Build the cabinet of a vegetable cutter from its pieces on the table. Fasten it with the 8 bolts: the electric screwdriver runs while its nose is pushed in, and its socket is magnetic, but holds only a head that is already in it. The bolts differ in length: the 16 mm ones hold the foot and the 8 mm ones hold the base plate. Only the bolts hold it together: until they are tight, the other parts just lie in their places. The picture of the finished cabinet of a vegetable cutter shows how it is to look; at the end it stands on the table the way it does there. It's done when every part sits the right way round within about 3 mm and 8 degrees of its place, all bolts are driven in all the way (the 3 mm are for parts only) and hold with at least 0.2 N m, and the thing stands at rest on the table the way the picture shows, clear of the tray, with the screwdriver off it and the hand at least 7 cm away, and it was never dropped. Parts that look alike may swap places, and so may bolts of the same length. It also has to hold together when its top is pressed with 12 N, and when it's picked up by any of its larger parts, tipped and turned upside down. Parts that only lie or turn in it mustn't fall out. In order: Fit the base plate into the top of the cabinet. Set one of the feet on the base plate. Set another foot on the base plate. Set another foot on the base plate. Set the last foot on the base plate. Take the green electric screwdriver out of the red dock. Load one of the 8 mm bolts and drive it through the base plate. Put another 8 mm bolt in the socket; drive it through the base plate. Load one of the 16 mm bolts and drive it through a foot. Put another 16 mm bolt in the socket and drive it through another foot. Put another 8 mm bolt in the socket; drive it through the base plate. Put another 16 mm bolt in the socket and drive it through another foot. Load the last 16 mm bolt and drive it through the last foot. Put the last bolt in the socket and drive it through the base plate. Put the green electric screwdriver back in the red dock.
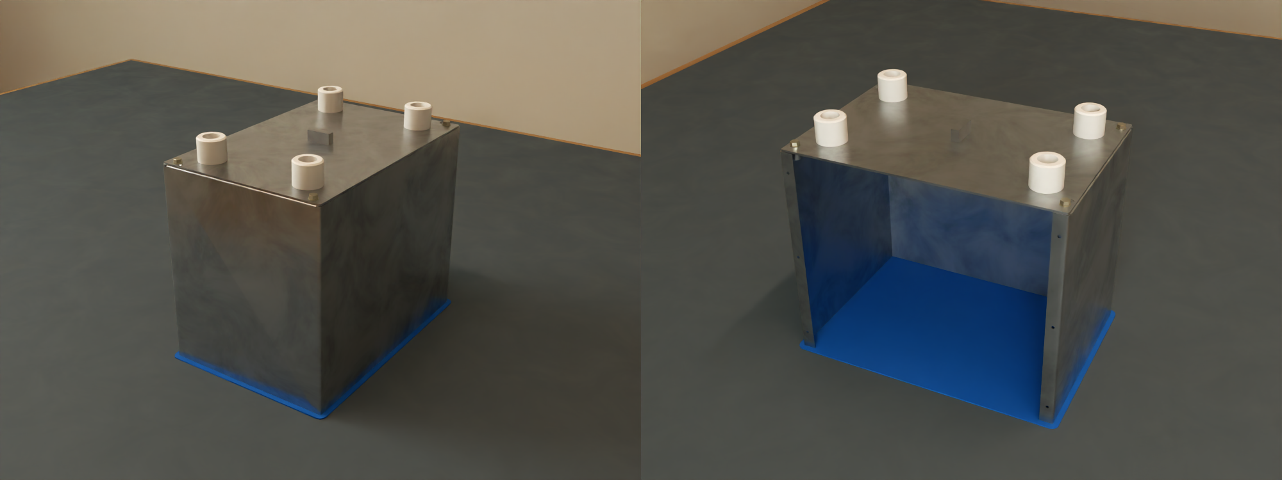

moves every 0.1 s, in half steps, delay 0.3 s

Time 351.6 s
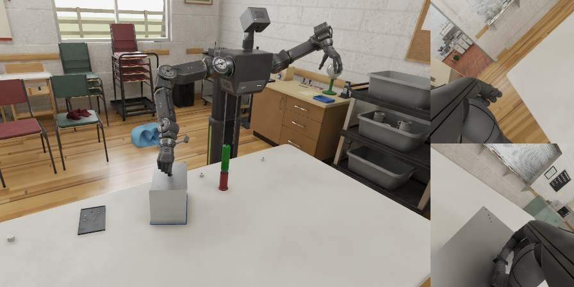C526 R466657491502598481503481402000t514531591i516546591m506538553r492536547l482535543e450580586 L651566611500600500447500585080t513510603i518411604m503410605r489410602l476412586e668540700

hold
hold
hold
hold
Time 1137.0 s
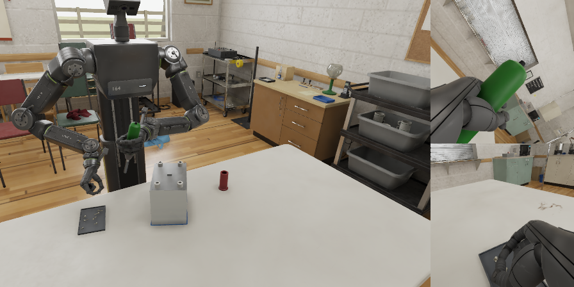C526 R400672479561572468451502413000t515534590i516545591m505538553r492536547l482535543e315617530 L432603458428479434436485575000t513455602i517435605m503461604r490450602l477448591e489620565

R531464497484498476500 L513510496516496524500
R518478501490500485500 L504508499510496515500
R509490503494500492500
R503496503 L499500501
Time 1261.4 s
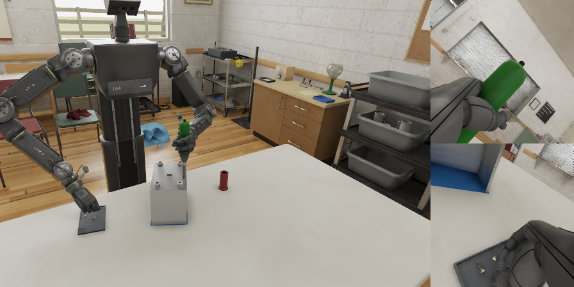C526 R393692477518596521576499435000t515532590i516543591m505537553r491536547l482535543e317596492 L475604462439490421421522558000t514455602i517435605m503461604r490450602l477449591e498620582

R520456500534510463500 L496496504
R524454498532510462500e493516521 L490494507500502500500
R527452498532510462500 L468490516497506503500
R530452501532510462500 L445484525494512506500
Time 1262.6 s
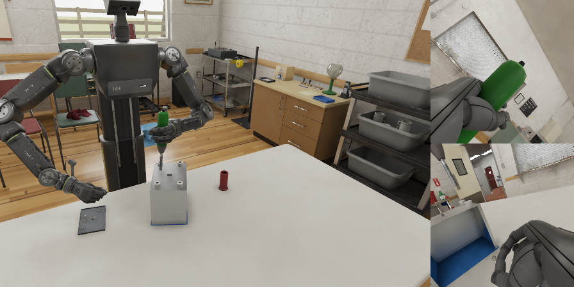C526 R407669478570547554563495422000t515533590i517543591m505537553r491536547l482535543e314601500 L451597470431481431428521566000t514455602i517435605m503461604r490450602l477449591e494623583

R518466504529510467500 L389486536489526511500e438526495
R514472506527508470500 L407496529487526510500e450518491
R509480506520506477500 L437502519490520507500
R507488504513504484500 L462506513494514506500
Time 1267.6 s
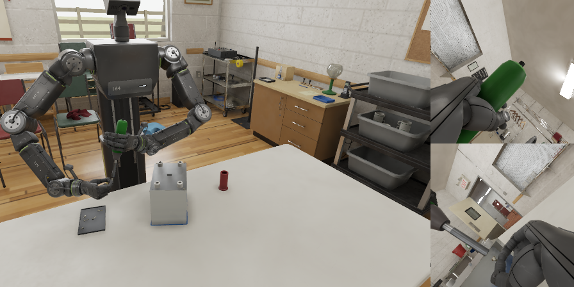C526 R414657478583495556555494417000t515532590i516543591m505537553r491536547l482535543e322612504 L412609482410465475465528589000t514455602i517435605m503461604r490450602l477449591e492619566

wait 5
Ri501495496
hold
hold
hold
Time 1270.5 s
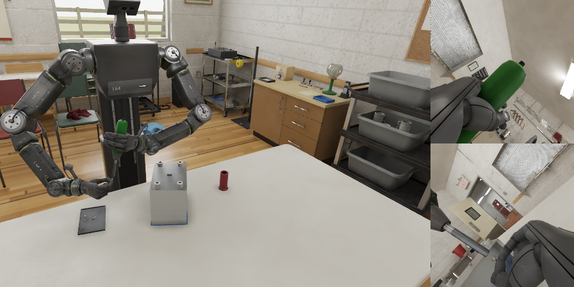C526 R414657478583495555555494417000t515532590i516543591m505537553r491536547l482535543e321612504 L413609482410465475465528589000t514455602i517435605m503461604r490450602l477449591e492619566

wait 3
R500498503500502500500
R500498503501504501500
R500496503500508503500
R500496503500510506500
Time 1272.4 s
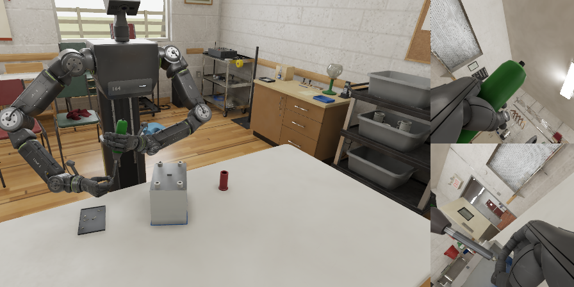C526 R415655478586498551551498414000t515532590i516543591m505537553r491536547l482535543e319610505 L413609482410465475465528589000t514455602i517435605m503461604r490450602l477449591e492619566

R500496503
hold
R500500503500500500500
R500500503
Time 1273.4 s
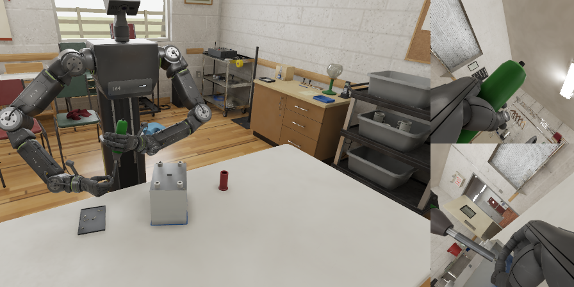C526 R415654478584498554554498416000t515532590i516543591m505537553r491536547l482535543e319610504 L413609482410465475465528589000t514455602i517435605m503461604r490450602l477449591e492619566

hold
hold
hold
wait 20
Rt500504498
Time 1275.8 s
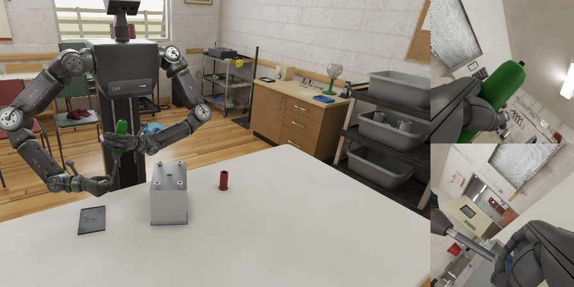C526 R415654478584498554554498416000t515532590i516543591m505537553r491536547l482535543e319609504 L413609482410465475465528589000t514455602i517435605m503461604r490450602l477449591e492619566

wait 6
Ri501496497
hold
hold
hold
hold
hold
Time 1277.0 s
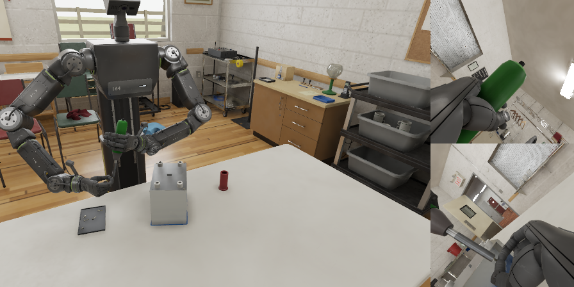C526 R415655478584498554554498416000t515532590i516543591m505537553r491536547l482535543e319609504 L413609482410465475465528589000t514455602i517435605m503461604r490450602l477449591e492619566

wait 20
Rt500501499i500498499
Rt500499500i500501500
hold
Rt500498500i500502500
Rt500495500i499506500m500500502r500500501l500500501
Rt500496500i499507500m500500505r500499503l500498502
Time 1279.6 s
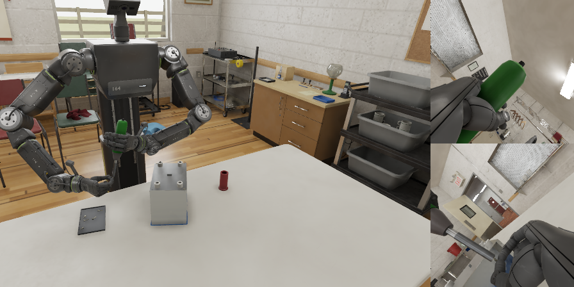C526 R415655478584498554554498416000t515532590i516543591m505537553r491536547l482535543e319610504 L413609482410465475465528589000t514455602i517435605m503461604r490450602l477449591e492619566

Ri499506501m500498506r500497504l501498505
Rm500499506r500499505l500499503
Rm500500505
Rr500500503l500500501
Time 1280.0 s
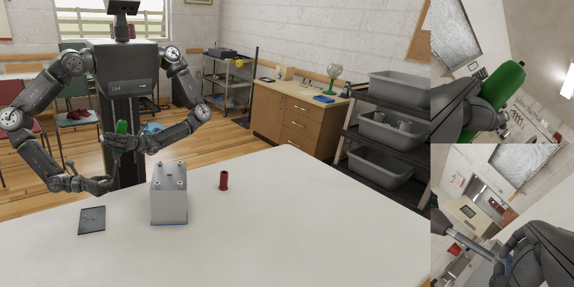C526 R415655478584498554554498416003t515528590i516549591m505537556r492535549l482534544e319610504 L413609482410465475465528589000t514455602i517435605m503461604r490450602l477449591e492619566

R499500501r500500502
R497502500r500500502l500500501
R489506494499498501500r500500502l500500501
R480508489l500500501 L501494504
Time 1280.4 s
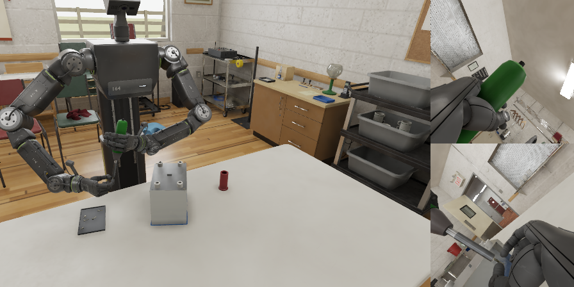C526 R415655478584498554554498416004t515527590i515551592m505536561r492534553l482534547e319610504 L413609482410465475465528589000t514455602i517435605m503461604r490450602l477449591e492619566

R473512485492494503500l500500501 L503482506
R473512485486490503500l501499502 L509470508
R479510487477482506500 L520454517501494496500
R484508490472476509500 L534444528504488493500
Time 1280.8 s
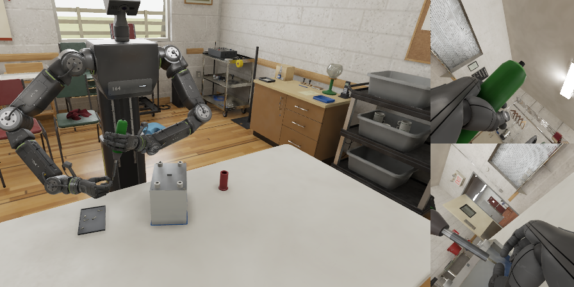C526 R413656476584499555555498416004t515527590i515551592m505537562r492534555l482533548e319609503 L413609482410465475465528589000t514455602i517435605m503461604r490450602l477449591e492619566

R490504493466470509500 L557444548510480490500
R491504497463468509500 L580450567513476487500e521524627
R493504499460468509500 L597466584513472484500
R493504499460468509500 L605484592514472483500
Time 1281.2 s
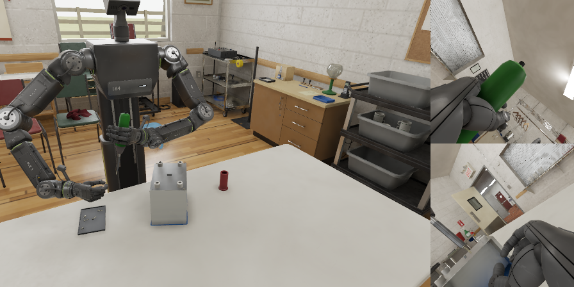C526 R409658474579507561561491422004t515527590i515551592m505537562r492534556l482533550e320608500 L415603484410467472462528588000t514455602i517435605m503461604r490450602l477449591e494619570

R494506500460470509500 L601506588514472483500e525484645
R493508501460470509500 L590522577514472483500
R494508503459470510500 L567532555511476486500
R494510503459470510500 L544536535507482490500
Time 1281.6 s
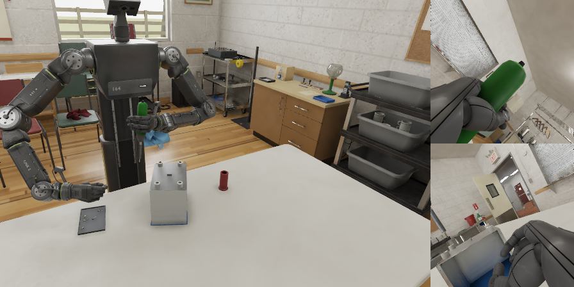C526 R408660474564527572577478439004t515527590i515551592m505537562r492534556l482532550e323606495 L432598497414479454450524583000t514455602i517435605m503462604r490450602l477449591e497623594

R493510504458472509500 L523530517504488493500
R493510507459472507500 L509522508
R493510507458472506500
R493512510458470506500
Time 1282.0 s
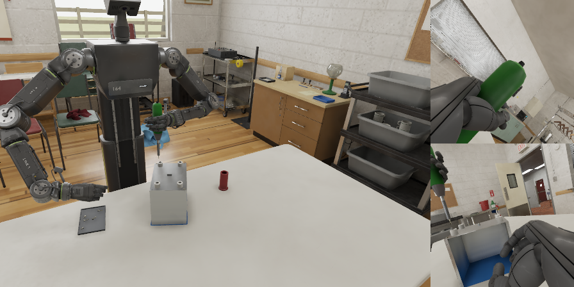C526 R406662474552544573585472457004t515527590i515551592m505537562r492534556l482533550e325604491 L443603505418488443442523578000t514455602i517435605m503462604r490450602l477449591e502618611

R493512510458470506500
R494514511458470506500
R496512510459472505500
R494514511458470503500
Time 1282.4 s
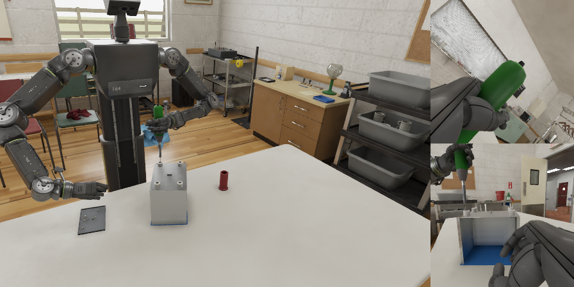C526 R404665475537565566593467481004t515527590i515551592m505537562r492534556l482532550e325601489 L444605505420489441440523577000t514455602i517435605m503462604r490450602l477449591e501618613

R496512510459470502500
R494514511459470502500
R494514511460470500500
R494514511459470499500
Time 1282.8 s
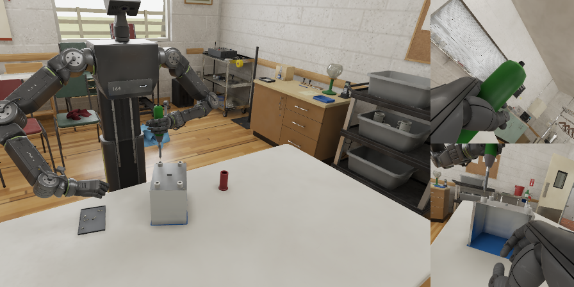C526 R403668476526579556595467502004t515527590i515551592m505537562r492534556l482532550e325599487 L444606505420489441440523577000t514455602i517435605m503462604r490450602l477449591e501618613

R494514511459470499500
R493516513459468499500
R493516513460468500500
R494518511460468500500
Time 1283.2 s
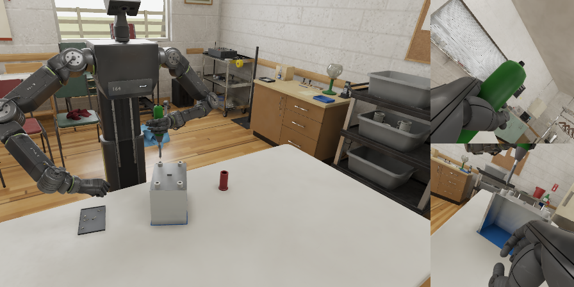C526 R402671477517590540592471525004t515527590i515551592m505537562r492534556l482533550e325597486 L444605505420489441440523577000t514455602i517435605m503462604r490450602l477449591e501618613

R494518514463466500500
R494518514467464499500
R493520513472460500500
R494522511477458503500
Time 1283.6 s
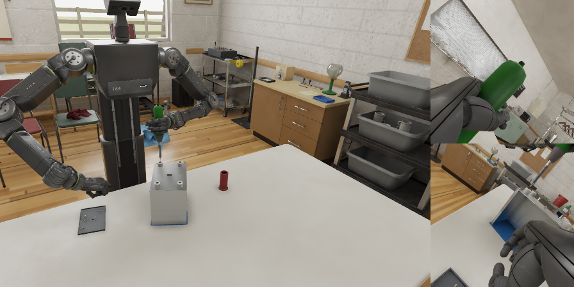C526 R401674478512597521586479547004t515527590i515551592m505537562r492534556l482532550e324596486 L444605505420489441440523577000t514455602i517435605m503462604r490450602l477449591e501618613

R494524509484454504500
R494526511490452507500
R494526511496452510500
R494526511496452513500
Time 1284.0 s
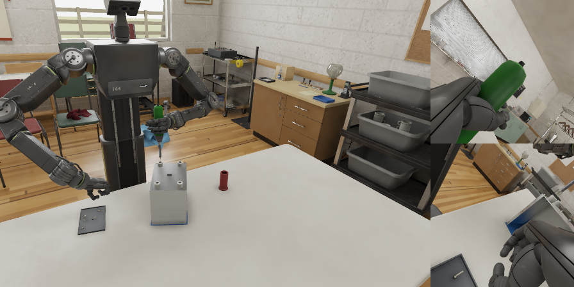C526 R400678479509599505571490570004t515527590i515551592m505537562r492534556l482533550e325596485 L444605505420489441440523577000t514455602i517435605m503462604r490450602l477449591e501618613

R496524510497452514500
R497524509499452516500
R497522509500452517500
R497522509500452517500e566512481
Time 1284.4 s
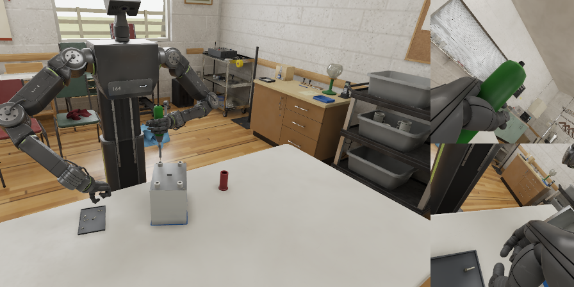C526 R399683481503600503549496587004t515527590i515551592m505537562r492534556l482533550e332599483 L444606505420489441440523577000t514455602i517435605m503462604r490450602l477449591e501618613

R500520508499452518500e572500475
R500520508499452518500e579492471
R500518506499454521500e582490474
R499518504500458520500e582494479
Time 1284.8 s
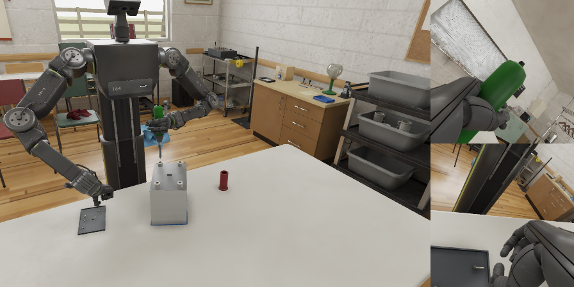C526 R398687482493600503524499597004t515527590i515551592m505537562r492534556l482532550e341602480 L444606505420489441440523577000t514455602i517435605m503462604r490450602l477449591e501618613

R500518503499466518500
R500516503500474514500e561500495
R500512503499482510500
R500508503e530496495
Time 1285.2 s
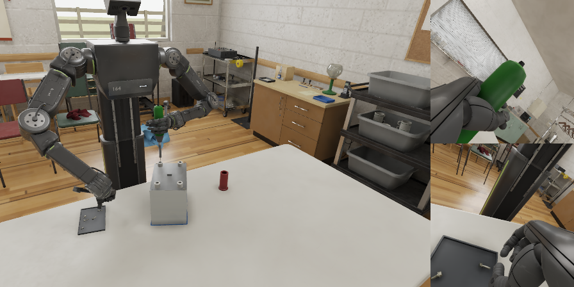C526 R397691482482598499498500600004t515527590i515551592m505537562r492534556l482532550e354601476 L444606505420489441440523577000t514455602i517435605m503462604r490450602l477449591e501618613

hold
R500502503
hold
hold
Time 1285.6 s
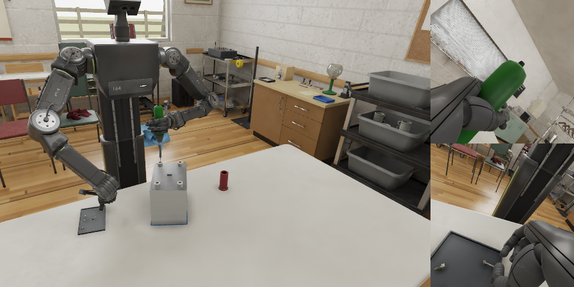C526 R397693482476597497488500599004t515527590i515551592m505537562r492534556l482533550e362601475 L444606506420489441440523577000t514455602i517435605m503462604r490450602l477449591e501617613

hold
hold
hold
hold
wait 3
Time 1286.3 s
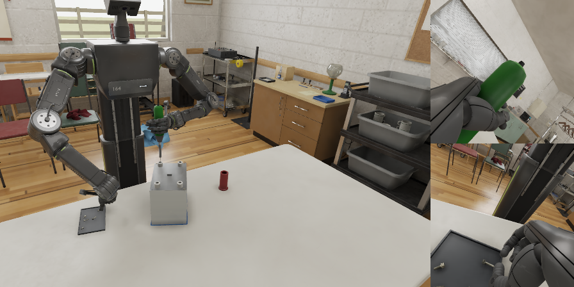C526 R398693483476597497488500599004t515527590i515551592m505537562r492534556l482532550e362601475 L444605506420489441440523577000t514455602i517435605m503462604r490450602l477449591e501618613

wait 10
L500500500
hold
L499502499
L497504500
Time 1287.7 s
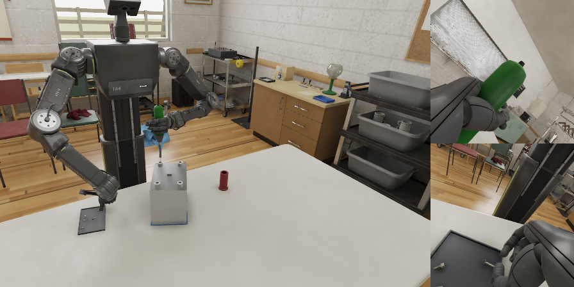C526 R397693483476597497488500599004t515527590i515551592m505537562r492534556l482532550e362601475 L444605505420489441440523577000t514455602i517435605m503462604r490450602l477449591e501618613

L497510500
L499514501
L501516501
L500514503
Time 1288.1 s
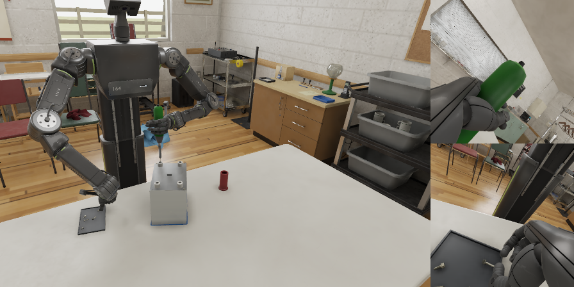C526 R397693483476597497488500599004t515527590i515551592m505537562r492534556l482532550e362601475 L444606505420489441440523577000t514455602i517435605m503462604r490450602l477449591e501618613

L500510503
L500508503
L499506501
L499504501501500499500
